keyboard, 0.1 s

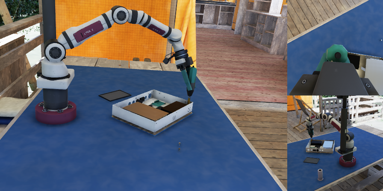R 254 419 1274, 39 88 -26, -55 0 -84, 34. Camera 557, 3 35 94, 100 -8 0

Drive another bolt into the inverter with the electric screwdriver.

> x34
